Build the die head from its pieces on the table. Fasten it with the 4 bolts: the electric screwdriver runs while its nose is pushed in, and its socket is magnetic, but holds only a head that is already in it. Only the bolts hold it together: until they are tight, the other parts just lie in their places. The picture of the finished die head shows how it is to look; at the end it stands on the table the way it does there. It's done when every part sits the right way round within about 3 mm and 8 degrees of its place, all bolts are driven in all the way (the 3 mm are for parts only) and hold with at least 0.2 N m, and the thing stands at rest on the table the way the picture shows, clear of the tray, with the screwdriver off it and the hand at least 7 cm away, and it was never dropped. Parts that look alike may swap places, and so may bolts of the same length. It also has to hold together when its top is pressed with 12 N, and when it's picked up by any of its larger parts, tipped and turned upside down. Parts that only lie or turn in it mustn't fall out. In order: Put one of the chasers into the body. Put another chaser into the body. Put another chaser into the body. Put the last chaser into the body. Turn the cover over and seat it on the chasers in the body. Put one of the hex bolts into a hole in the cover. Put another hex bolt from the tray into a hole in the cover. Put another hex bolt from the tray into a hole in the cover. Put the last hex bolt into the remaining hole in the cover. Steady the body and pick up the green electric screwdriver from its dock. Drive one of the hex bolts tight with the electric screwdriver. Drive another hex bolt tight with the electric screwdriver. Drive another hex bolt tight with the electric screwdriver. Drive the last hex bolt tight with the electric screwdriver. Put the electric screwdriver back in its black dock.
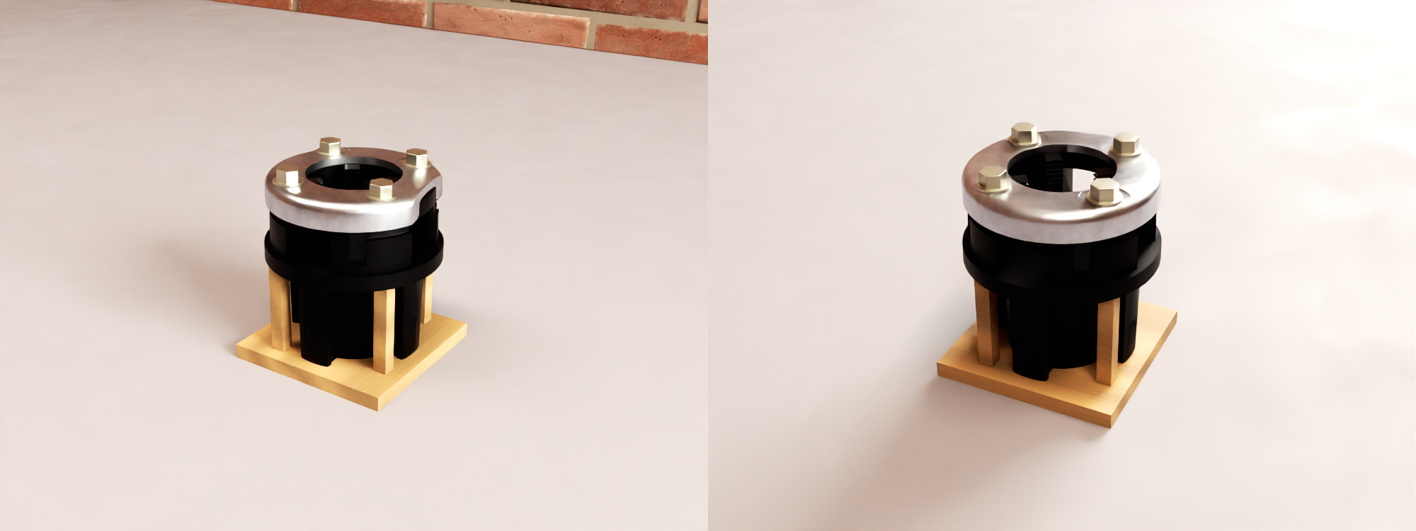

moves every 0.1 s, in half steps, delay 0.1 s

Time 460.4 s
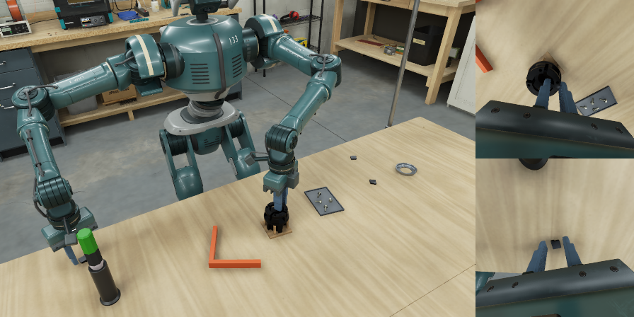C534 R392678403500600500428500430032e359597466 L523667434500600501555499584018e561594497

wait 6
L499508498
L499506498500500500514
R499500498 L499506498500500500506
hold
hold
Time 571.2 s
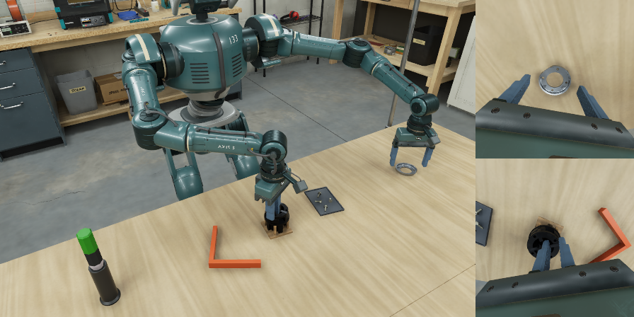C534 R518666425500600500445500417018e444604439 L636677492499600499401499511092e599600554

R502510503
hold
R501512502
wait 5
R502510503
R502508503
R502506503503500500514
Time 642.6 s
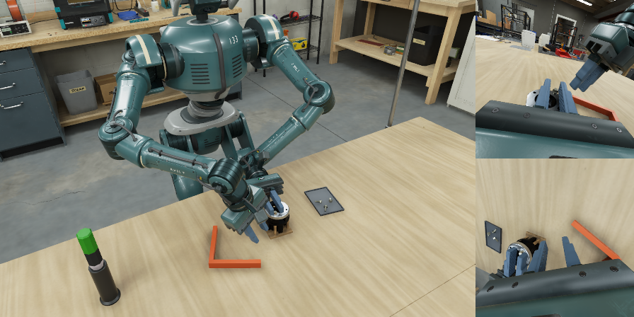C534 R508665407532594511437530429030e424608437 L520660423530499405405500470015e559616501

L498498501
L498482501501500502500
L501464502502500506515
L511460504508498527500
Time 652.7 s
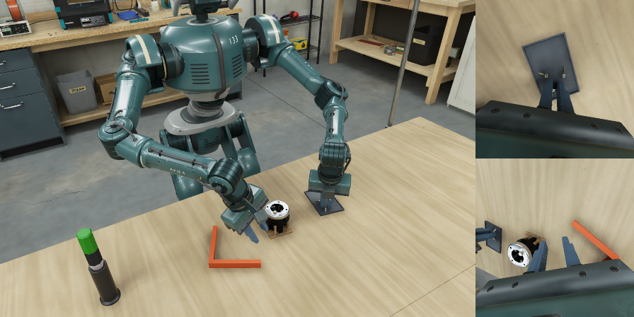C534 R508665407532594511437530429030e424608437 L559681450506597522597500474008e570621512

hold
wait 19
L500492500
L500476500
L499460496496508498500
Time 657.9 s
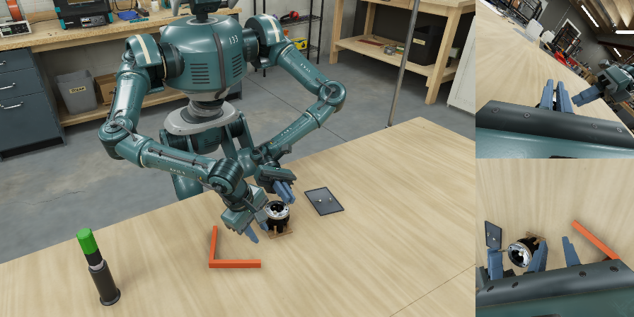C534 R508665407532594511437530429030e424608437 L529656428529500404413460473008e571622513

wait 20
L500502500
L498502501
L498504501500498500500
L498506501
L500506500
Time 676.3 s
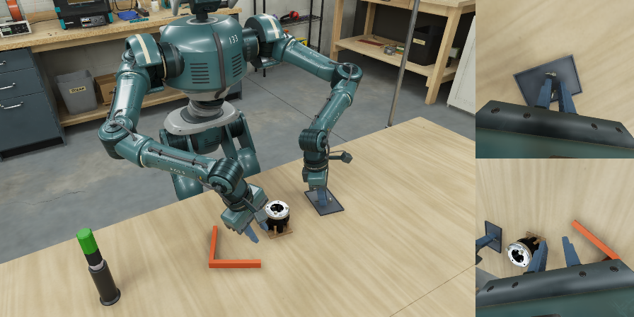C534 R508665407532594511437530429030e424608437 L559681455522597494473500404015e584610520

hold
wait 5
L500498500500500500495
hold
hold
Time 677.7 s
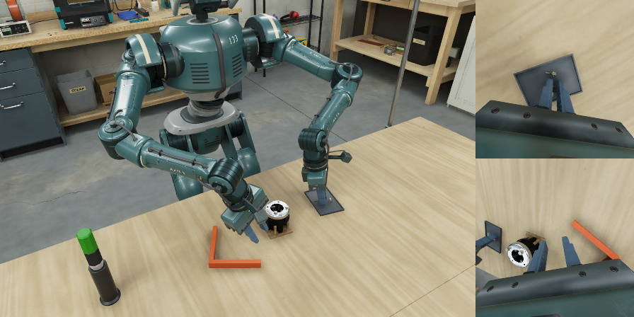C534 R508665407532594511437530429030e424608437 L558681455522597494473500404010e584610520

L500502500500500500490
hold
hold
hold
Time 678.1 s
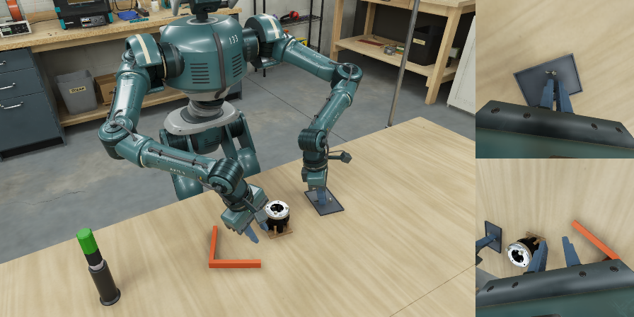C534 R508665407532594511437530429030e424608437 L558681455522597494473500404007e584610520

hold
hold
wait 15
L500492500
L500476500
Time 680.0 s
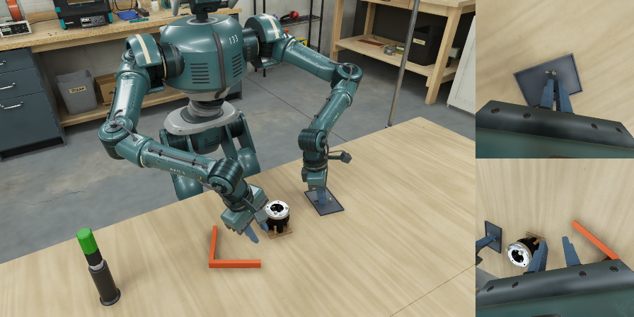C534 R508665407532594511437530429030e424608437 L558681455522597494473500404007e584610520

L494460495493504498500
L479446483479510493500
L464440473463520488500
L452440464451526482500
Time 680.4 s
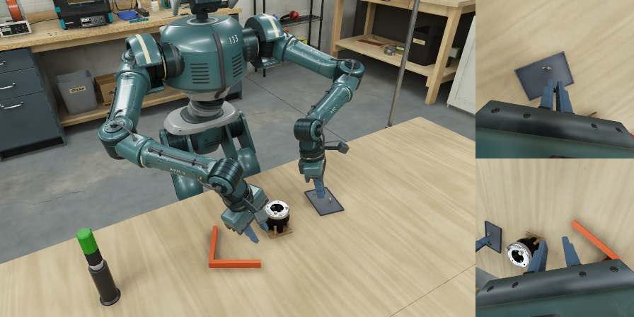C534 R508665407532594511437530429030e424608437 L554671452525594478465488407007e586606522

L444440460443530479500
L438442459439530474500
L438446462440528471500
L434452460440526468500
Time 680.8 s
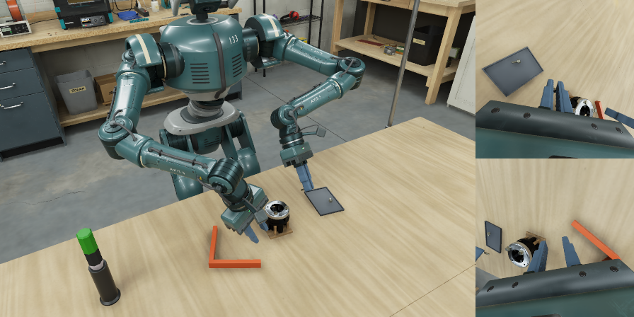C534 R508665407532594511437530429030e424608437 L543660444531575441446463425007e586606522

L430460458440524465500
L427468458441522463500
L424476460442518461500e437534448
L423480463442514461500
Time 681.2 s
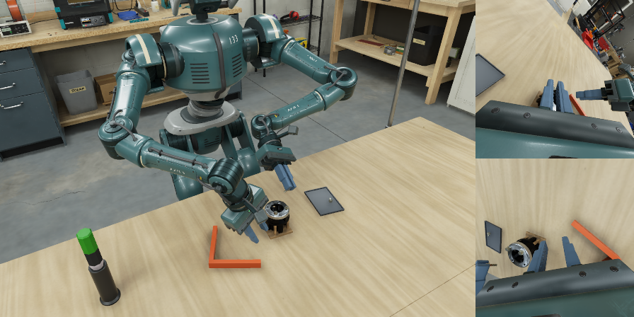C534 R508665407532594511437530429030e424608437 L529653436532535412424454454007e579611515

L432492471451510467500
L457512483468504479500
L478524494484502489500
L492528499
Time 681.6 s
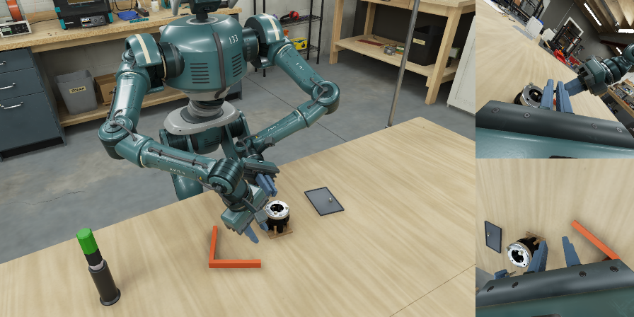C534 R508665407532594511437530429030e424608437 L517653431531501405413459472007e565619506

L497520500
L500510500
hold
hold
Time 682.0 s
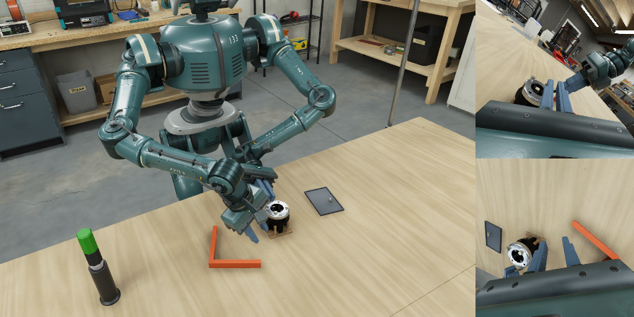C534 R508665407532594511437530429030e424608437 L516656431530500405413459472007e562622506

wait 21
L500502500
hold
L500506500
L500508500
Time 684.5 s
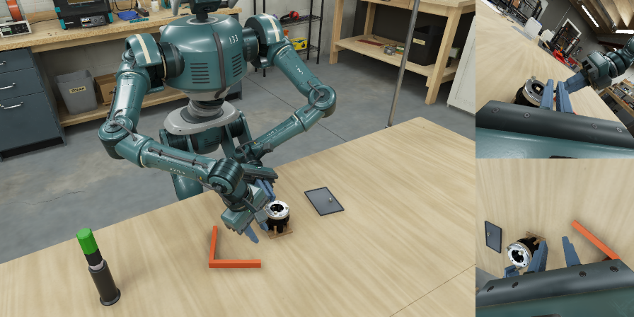C534 R508665407532594511437530429030e424608437 L517656431530500405413459472007e562622506

L501508502
L501506502499502498500
L503506500
L503504500500500500500
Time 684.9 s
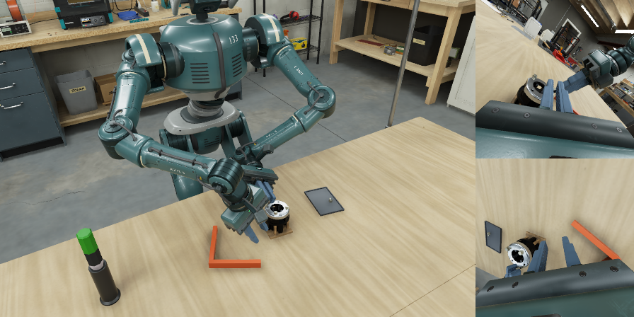C534 R508665407532594511437530429030e424608437 L517658431530499405413460473007e562623507

L504502502
L504504502
hold
L503502500
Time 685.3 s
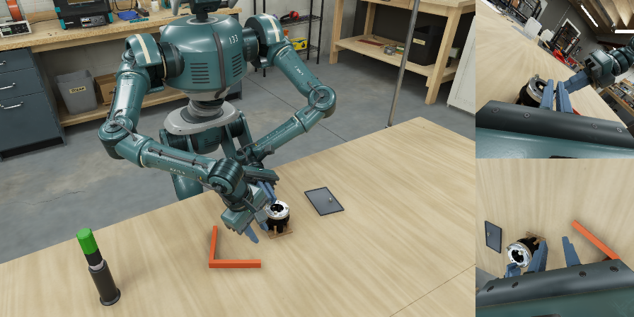C534 R508665407532594511437530429030e424608437 L517659431530499405413460473007e563623507

L500502500503500490500
L499502498505500481500e493488488
L498500497509500475500
L496500498510498474500
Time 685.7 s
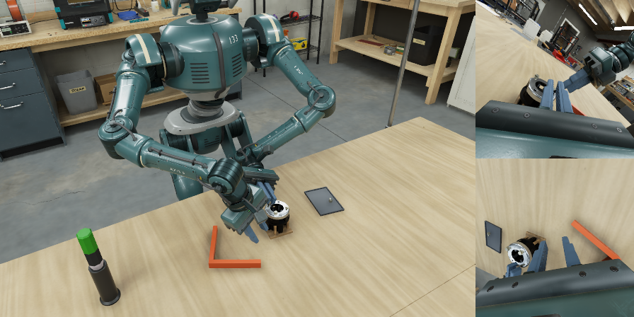C534 R508665407532594511437530429030e424608437 L517659431529499404410466473007e562622506

L496500498509498475500
L496502498506500478500
L498502497505500481500
L499500498505500484500
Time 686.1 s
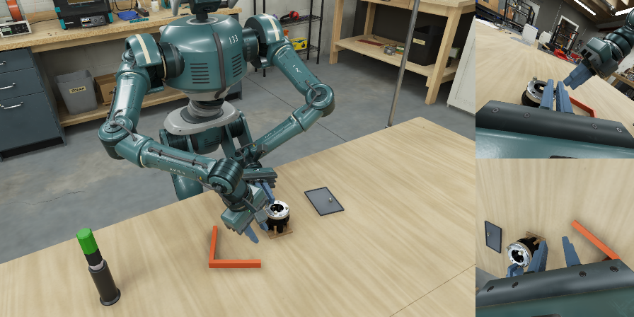C534 R508665407532594511437530429030e424608437 L516659431530499404405485471007e560620503

L499500498505500484500
L499500498505500484500
L499502498505500486500
L500504500504500492500
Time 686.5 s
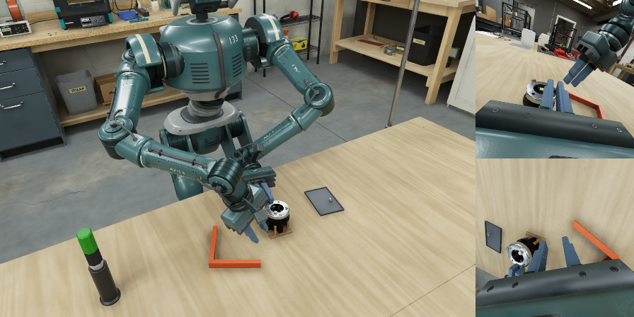C534 R508665407532594511437530429030e424608437 L515659431529499404404496471007e559619502

L500506500
L502508499
hold
L500504500
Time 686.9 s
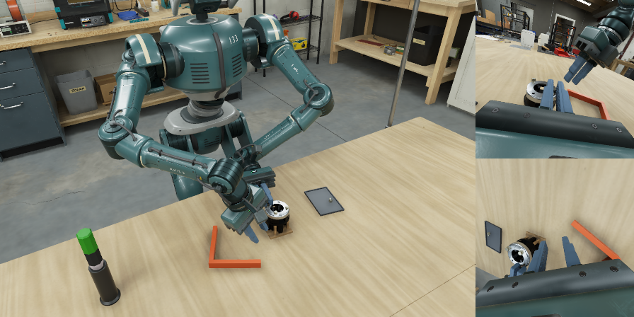C534 R508665407532594511437530429030e424608437 L515660430529500404404500471007e559619502

hold
hold
L503504500
hold
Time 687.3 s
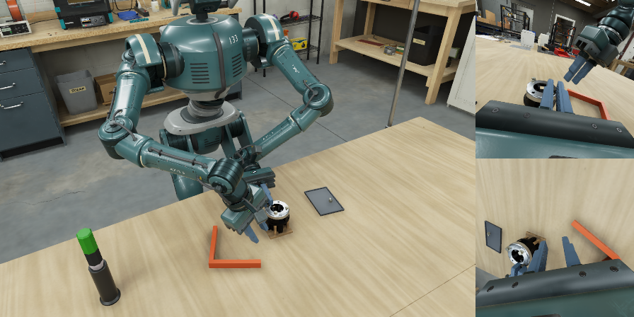C534 R508665407532594511437530429030e424608437 L515660430529499404404500471007e558619502

hold
hold
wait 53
L502504499500498500515
L502504499500498500508
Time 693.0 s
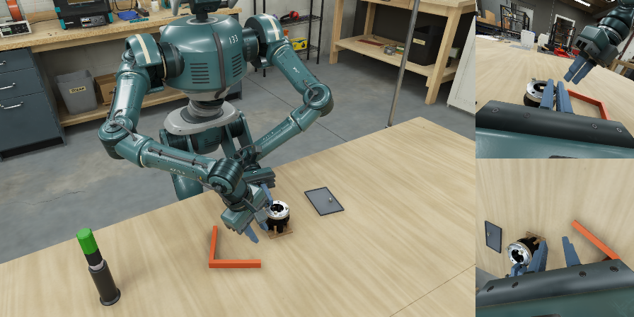C534 R508665407532594511437530429030e424608437 L515660430529499404404500471007e558619502

hold
hold
L501500502
L501484502503500500500
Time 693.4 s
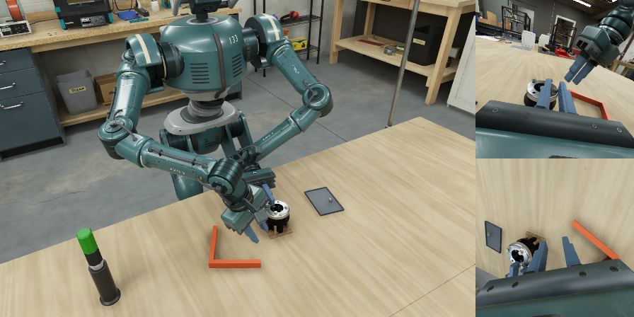C534 R508665407532594511437530429030e424608437 L515660430530499405405500470015e558619502

L507466502507502499515
L531466511526502500500e552442508
L563480522547504502500
L582494527564508504500
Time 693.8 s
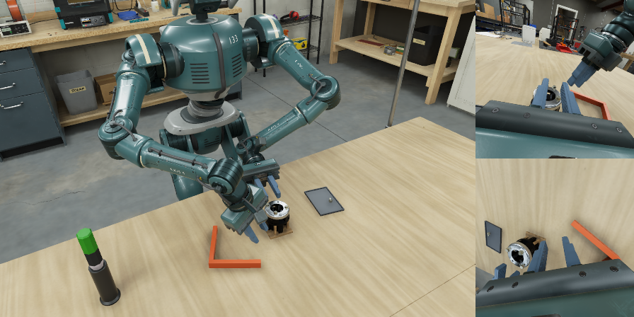C534 R508665407532594511437530429030e424608437 L522655433528516406404505472030e568609505

L592504530571510503500
L591512533572512505500
L589520537573516506500e557394564
Re500500500 L586530539572518508500
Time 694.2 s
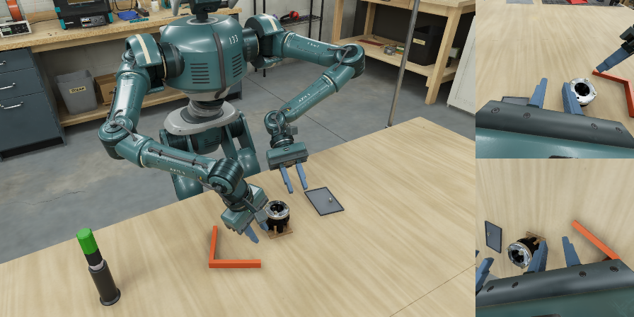C534 R508665407532594511437530429030e424608437 L539656439521557420402513484030e583593515

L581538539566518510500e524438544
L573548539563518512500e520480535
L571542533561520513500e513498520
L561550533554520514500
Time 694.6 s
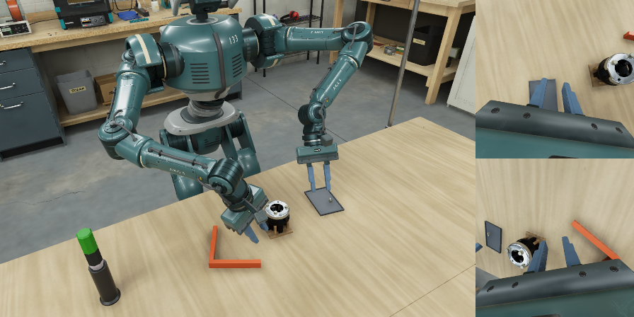C534 R508665407533594511437530429030e424607437 L558665447505591458400508505030e590580526

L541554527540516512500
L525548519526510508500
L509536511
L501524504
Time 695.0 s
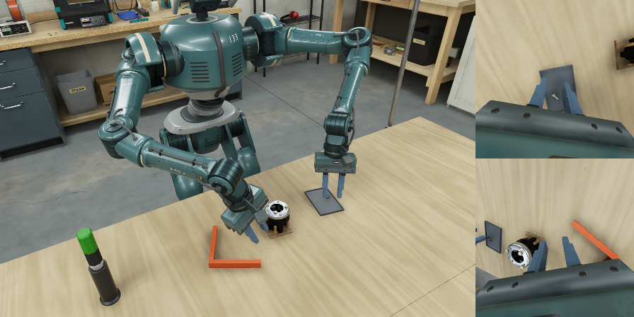C534 R508665407532594511437530429030e424608437 L564675451497597477401500514030e590585524

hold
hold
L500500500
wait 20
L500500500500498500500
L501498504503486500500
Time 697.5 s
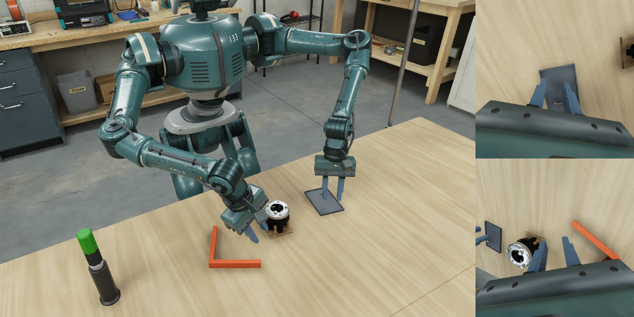C534 R508665407532594511437530429030e424608437 L564676451497597477401500514030e590586524

L502496509504468502500
L502492516507444502500e496484495
L502490522507424502500
L502486522506414501500
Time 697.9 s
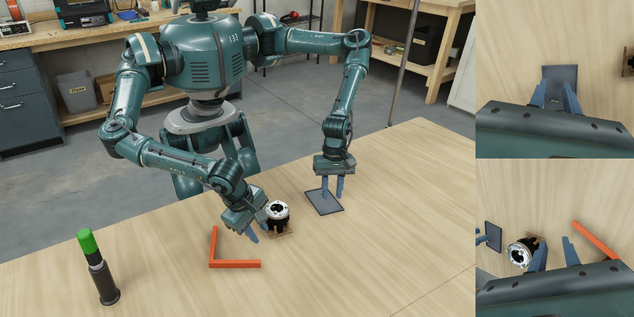C534 R508665407532594511437530429030e424608437 L564675454502598481401499484030e589583523

L503488523506412501500e493482491
L504486522503410498500
L506486524500410497500
L504486525498412494500e492486493
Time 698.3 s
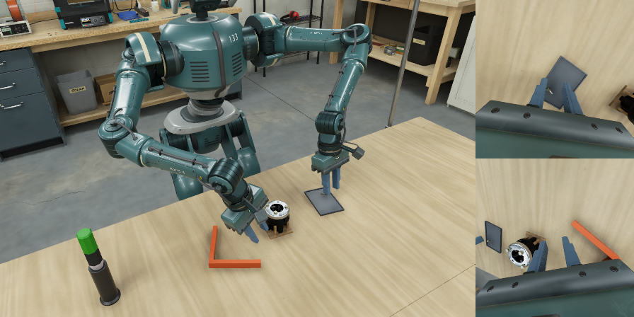C534 R508665407532594511437530429030e424607437 L565672458512599487425500434030e588581522

L503488523495418494500
L502504516495436494500
L503518510498458497500
L502528506500478497500
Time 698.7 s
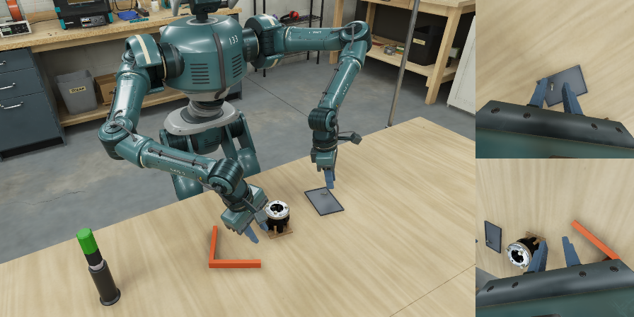C534 R508665407532594511437530429030e424608437 L565671463522597494476500403030e587580520

L500526500
L499516498
hold
L500500500
